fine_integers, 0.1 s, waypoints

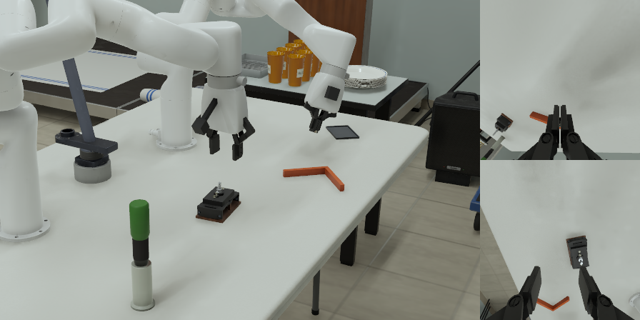R 468 -92 211, 0 7 -100, -100 9 1, 54. L 458 478 93, -12 -39 -91, 71 61 -35, 2. Camera 1199 -1410 786, -43 82 -37, 88 47 2
46850,-9238,21101,-20892,22891,788,5440,45770,47819,9344,12123,27752,-6346,171

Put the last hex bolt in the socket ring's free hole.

46986,-3775,21028,-20719,22634,1035,5439,46248,37283,10283,14242,24389,-8304,0
